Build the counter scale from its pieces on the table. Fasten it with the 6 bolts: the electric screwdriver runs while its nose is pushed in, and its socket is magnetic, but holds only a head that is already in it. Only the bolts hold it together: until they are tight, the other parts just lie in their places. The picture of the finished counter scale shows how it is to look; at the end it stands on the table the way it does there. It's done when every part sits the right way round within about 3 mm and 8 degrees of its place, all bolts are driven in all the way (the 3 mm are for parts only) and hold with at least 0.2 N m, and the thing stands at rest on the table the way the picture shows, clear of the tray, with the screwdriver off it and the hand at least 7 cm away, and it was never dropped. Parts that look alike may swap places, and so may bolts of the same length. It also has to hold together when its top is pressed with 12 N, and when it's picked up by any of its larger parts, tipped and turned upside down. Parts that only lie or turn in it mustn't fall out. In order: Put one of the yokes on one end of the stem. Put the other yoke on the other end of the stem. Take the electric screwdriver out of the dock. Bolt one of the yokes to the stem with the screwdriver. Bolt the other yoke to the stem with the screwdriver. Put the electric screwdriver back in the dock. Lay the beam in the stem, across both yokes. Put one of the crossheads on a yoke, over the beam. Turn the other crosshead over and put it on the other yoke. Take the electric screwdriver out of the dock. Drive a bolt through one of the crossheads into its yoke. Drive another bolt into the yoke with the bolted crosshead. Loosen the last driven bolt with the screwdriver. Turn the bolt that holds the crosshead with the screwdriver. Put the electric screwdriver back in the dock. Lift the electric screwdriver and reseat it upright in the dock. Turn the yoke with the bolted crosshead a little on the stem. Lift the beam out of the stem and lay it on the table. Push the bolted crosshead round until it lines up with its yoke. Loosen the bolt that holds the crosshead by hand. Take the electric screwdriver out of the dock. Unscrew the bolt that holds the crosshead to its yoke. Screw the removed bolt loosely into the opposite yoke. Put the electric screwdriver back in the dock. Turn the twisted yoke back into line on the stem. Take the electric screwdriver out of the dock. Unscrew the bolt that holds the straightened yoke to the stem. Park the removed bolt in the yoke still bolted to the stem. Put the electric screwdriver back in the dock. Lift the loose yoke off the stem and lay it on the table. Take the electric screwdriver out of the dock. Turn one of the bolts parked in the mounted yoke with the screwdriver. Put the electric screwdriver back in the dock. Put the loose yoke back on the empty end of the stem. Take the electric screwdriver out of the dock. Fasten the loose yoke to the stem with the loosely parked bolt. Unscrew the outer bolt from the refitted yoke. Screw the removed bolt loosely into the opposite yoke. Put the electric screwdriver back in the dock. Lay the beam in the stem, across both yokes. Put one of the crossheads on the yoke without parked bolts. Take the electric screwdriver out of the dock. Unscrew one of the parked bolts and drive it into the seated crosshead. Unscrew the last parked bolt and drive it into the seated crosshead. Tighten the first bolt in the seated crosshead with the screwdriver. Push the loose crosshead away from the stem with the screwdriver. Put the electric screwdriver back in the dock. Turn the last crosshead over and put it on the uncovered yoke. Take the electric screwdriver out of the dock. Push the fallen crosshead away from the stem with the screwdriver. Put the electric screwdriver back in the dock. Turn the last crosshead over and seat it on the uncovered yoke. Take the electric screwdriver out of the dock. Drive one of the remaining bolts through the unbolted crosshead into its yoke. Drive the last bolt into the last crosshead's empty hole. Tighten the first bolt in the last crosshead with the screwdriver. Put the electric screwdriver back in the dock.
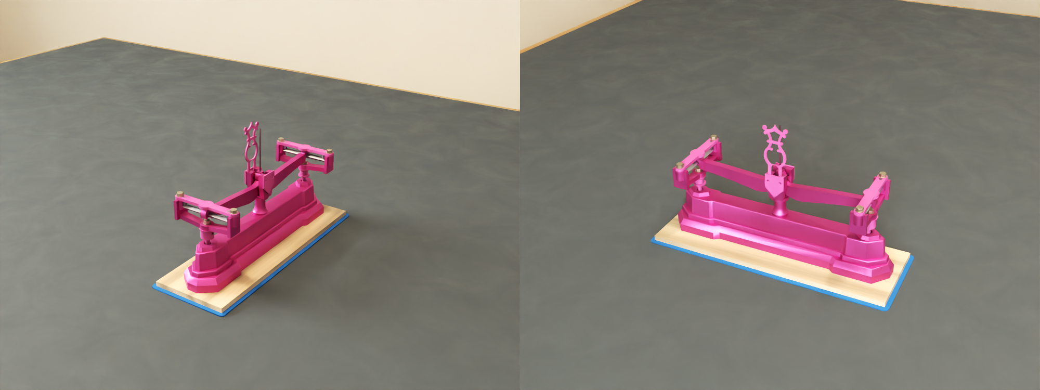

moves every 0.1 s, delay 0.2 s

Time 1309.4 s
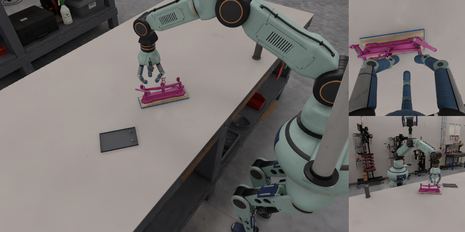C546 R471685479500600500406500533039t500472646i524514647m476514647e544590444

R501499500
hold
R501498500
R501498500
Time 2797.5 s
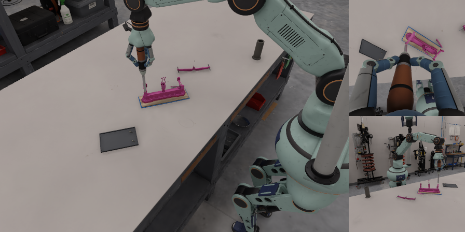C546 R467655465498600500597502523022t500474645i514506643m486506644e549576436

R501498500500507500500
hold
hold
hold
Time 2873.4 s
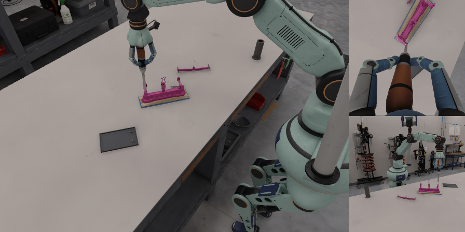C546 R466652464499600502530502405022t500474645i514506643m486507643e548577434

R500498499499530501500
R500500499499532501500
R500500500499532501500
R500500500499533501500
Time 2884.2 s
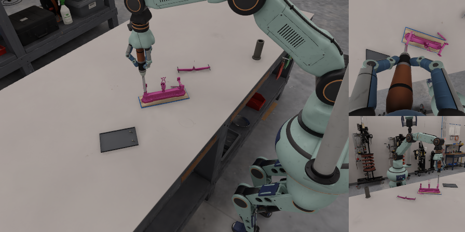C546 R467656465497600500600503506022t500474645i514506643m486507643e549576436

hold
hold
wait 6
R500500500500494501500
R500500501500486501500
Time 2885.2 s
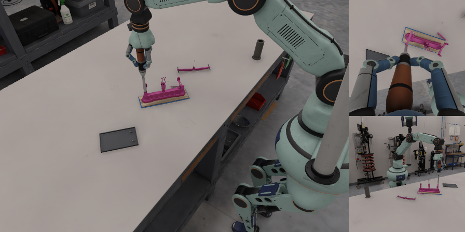C546 R467656465497600500600503506022t500474645i514506643m486507643e549576436

R500500502500474500500
R499500503500463500500
R499500503500457500500
R499500502501456500500
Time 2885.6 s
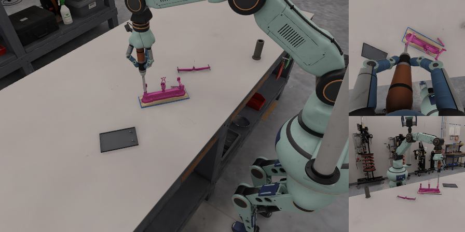C546 R467656465497600499593503535022t500474645i514506643m486507643e549577436

R498500502501456500500
R497500502500455500500
R497500502500456500500
R498500501500456500500
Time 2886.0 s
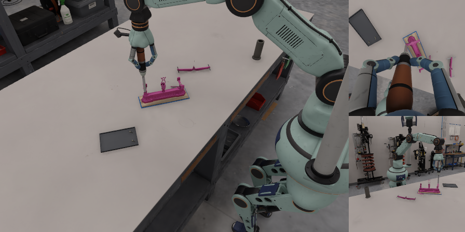C546 R466656466498600498550503586022t500474645i514506643m486507643e547580437

R498499500500456501500
R497499500500456500500
R497499499500455500500
R497499499500456500500
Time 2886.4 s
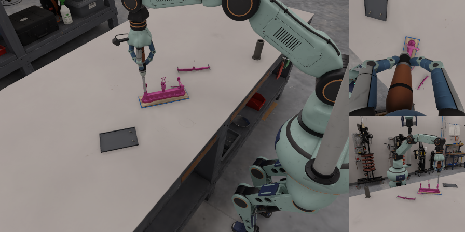C546 R465657466500600497485503599022t500474645i514506643m486507643e546583438

R498498498500456500500
R498498498500456500500
R499499498500456500500
R499499497500456500500
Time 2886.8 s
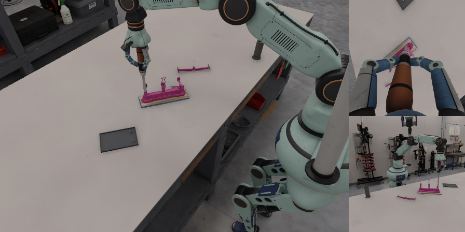C546 R464657466502600497433503574022t500474645i514506643m486507643e544585438

R499498497500456500500
R500498497500456500500
R500498497500455500500
R501498497500455500500
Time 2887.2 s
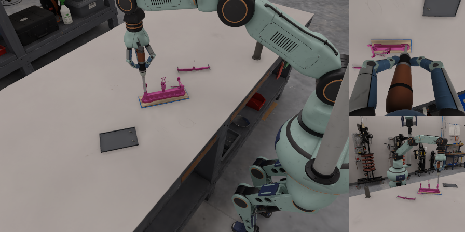C546 R463657465503600499400503507022t500474645i514506643m486507643e543585436

R501498497500456500500
R501498498500456500500
R502498498500456500500
R503498498500456500500
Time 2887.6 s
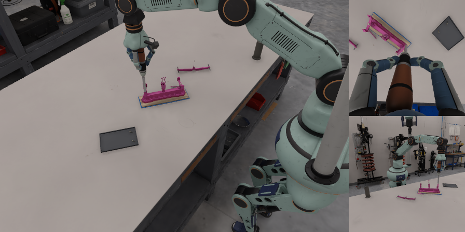C546 R464657464503600501419503442022t500474645i514506643m486507643e544584435

R503499498501455500500
R503499498501456500500
R503499499500456500500
R503499500500456500500
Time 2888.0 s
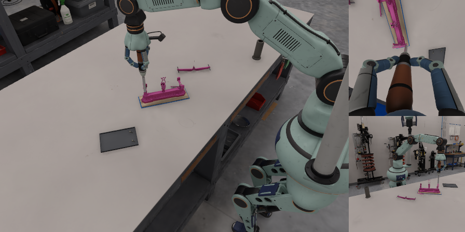C546 R465657463501600503473503404022t500474645i514506643m486507643e546580434

R503499500500463500500
R502499500501473500500
R501499500501485500500
R501499500500495500500
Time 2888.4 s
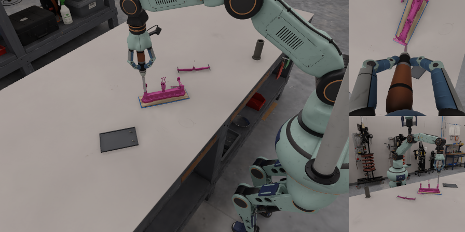C546 R466657463500600503527502404022t500474645i514506643m486507643e547578434

R500499500500499500500
hold
hold
hold
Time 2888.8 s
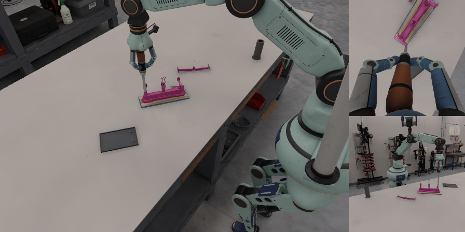C546 R466657463499600503540503408022t500474645i514506643m486507643e548578434

hold
hold
hold
hold
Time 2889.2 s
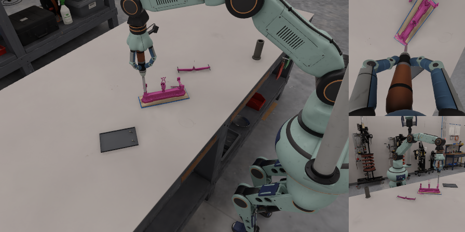C546 R466657463500600503540503408022t500474645i514506643m486507643e547578434

hold
hold
hold
hold
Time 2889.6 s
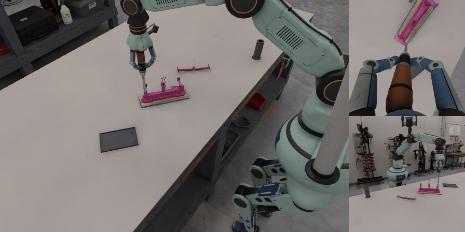C546 R466657463500600503540503408022t500474645i514506643m486507643e547578434

hold
hold
hold
hold
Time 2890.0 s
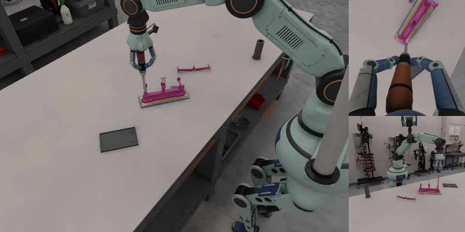C546 R466657463500600503540503408022t500474645i514506643m486507643e547578434

hold
hold
hold
hold
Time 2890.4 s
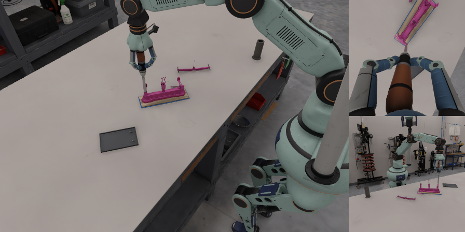C546 R466657463500600503540503408022t500474645i514506643m486507643e547578434

hold
hold
hold
hold
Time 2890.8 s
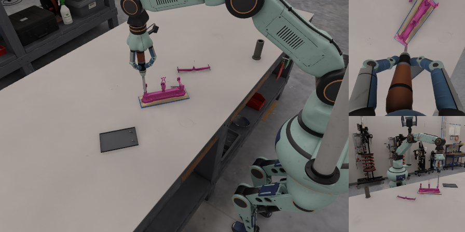C546 R466657463500600503540503408022t500474645i514506643m486507643e547578434

hold
hold
Ri478480481
R500498500
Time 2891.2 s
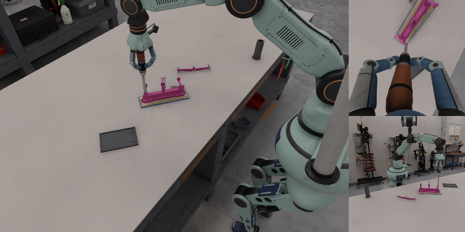C546 R466657463500600503540503408022t500474645i514506643m486507643e547578434

R500497500
R500494500
R500491500
R500489500500503500500
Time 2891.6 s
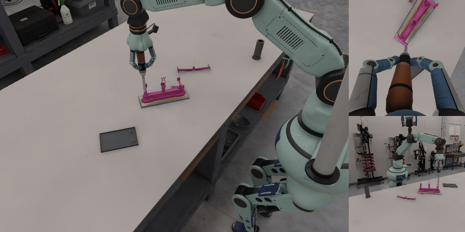C546 R466656463500600503540503408022t500474645i514506643m486507643e548578434

R500489500500507500500
R499490500500514501500
R499492500500521501500
R500496499499526501500
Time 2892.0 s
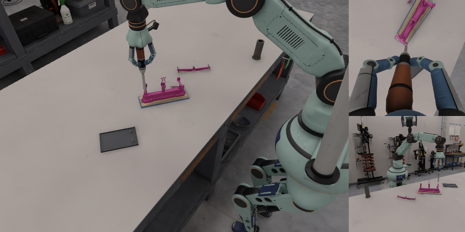C546 R466652463500600503532503405022t500474645i514506643m486507643e548577434

R501499500499530501500
R501500500500532501500
R500500500500533501500
R500500500499533501500
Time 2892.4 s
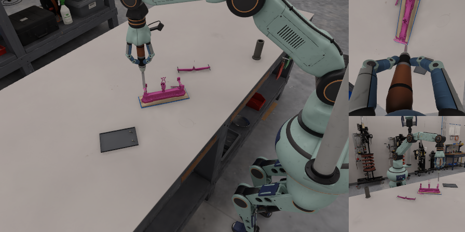C546 R466651463499600503491503400022t500474645i514506643m486507643e548577434

R500500501499533501500
R500500501499532501500
R500500500499532501500
R500500500500533501500
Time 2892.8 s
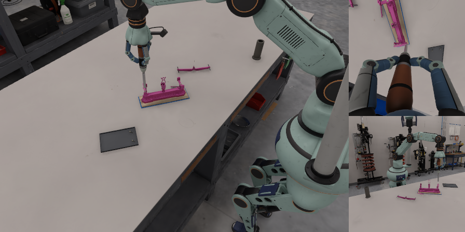C546 R465651463499600502444501417022t500474645i514506643m486507643e548577434

R500500500500533501500
R500500500499533501500
R500500501499533501500
R500500501499533501500
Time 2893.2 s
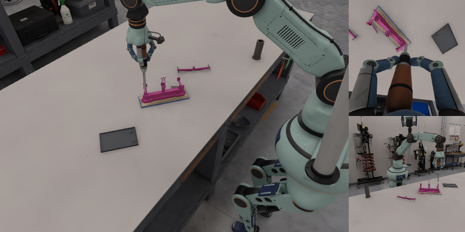C546 R465652463499600502414500449022t500474645i514506643m486507643e548577434

R500500501499533501500
R501500501499533501500
R501500501499532501500
R501499501499532501500
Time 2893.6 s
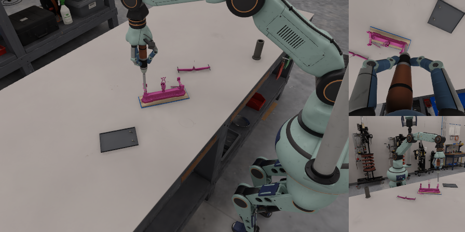C546 R465652464498600502400498504022t500474645i514506643m486507643e548577435

R500500501499533501500
R500500501499533501500
R501500501499533501500
R501500501499532501500
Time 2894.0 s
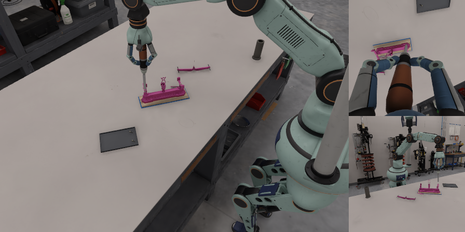C546 R465653464498600501414497551022t500474645i514506643m486507643e548577435

R501500501499533501500
R501500501499533500500
R501500500499532500500
R501500500499533501500
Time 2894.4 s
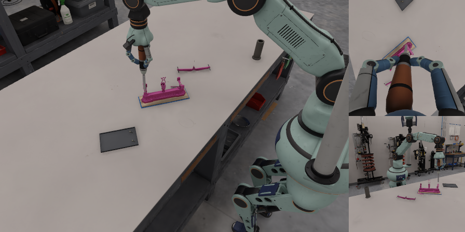C546 R466653464497600501444497583022t500474645i514506643m486507643e549576435

R501500500499533501500
R501500500499533500500
R501500500499533500500
R501500500499532501500
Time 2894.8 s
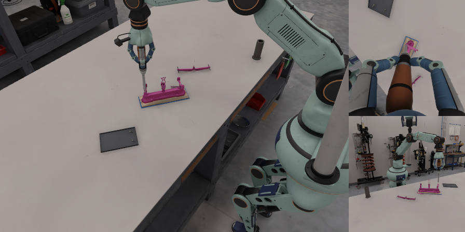C546 R466653464497600501498499600022t500474645i514506643m486507643e549576435

R501500500498532501500
R501500500498533501500
R501500500499533500500
R501500500499533500500
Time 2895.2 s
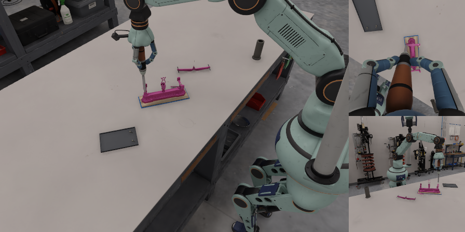C546 R466654465497600500546501589022t500474645i514506643m486507643e549576435

R501500500499533500500
R501500500499533500500
R501500499499532501500
R501500499499530501500
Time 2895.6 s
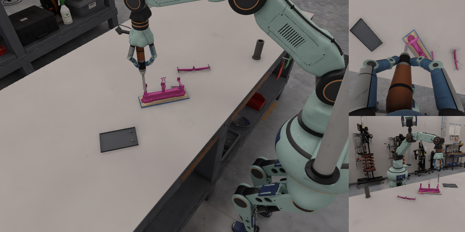C546 R467654465497600501580502560022t500474645i514506643m486507643e549576435

R501499499499526500500
R500500500499519500500
R500500500499513500500
R500500500499507500500
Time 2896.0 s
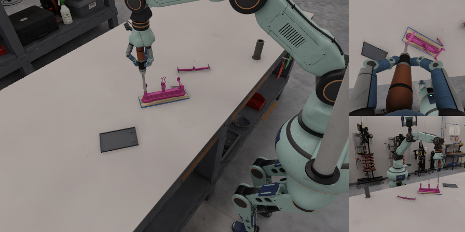C546 R467654464497600500599503515022t500474645i514506643m486507643e550575435

R500499500
hold
hold
hold
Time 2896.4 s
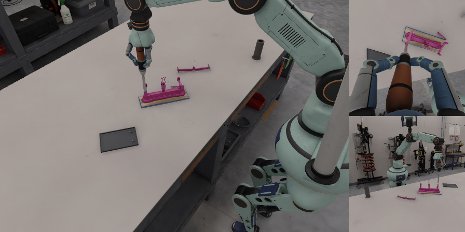C546 R467655464497600500600503507022t500474645i514506643m486507643e549576436

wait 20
Ri477481481
hold
hold
hold
hold
hold
hold
hold
hold
hold
hold
hold
hold
hold
hold
hold
hold
hold
hold
R500500500
R500501501
R500502501
R500502501
R500502500
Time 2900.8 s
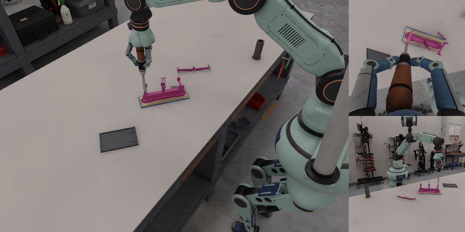C546 R467655465497600500600503507022t500474645i514506643m486507643e549576436

R501502500
R501503500
R500499500
hold
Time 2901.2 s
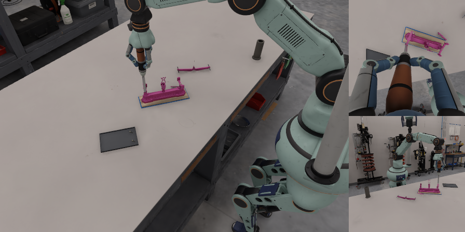C546 R467656465497600500600503507022t500474645i514506643m486507643e549576436

hold
hold
hold
hold
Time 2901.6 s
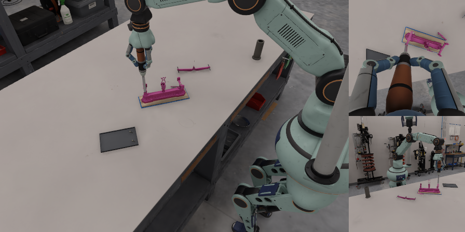C546 R467656465497600500600503507022t500474645i514506643m486507643e549576436

Ri478480481
hold
hold
hold
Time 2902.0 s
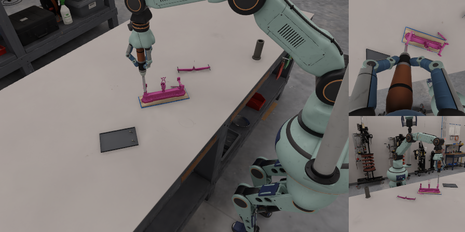C546 R467656465497600500600503507022t500474645i514506643m486507643e549576436

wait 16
R500500500500494500500
R500500501500485500500
R500500502500472500500
R500500502500462501500m521482482
R499500502500457501500
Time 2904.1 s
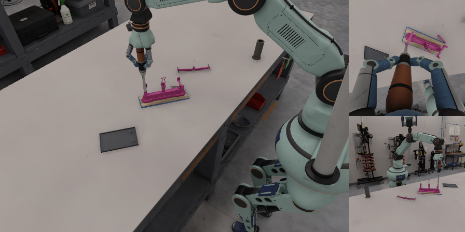C546 R467656465497600499597503523022t500474645i514506643m486507643e549577436

R498500503500456500500
R497500502500456500500
R497501502500456500500
R497501501500455500500t501531482
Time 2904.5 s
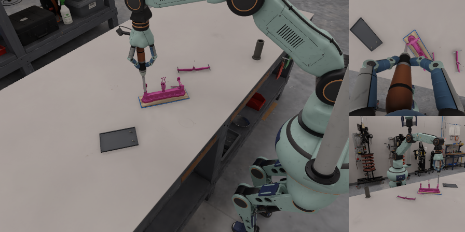C546 R467656466497600498569504572022t500474645i514506643m486507643e548578437

R497500501500455500500t501530483
R497500500500456500500
R497499500500456501500
R498499500500456501500
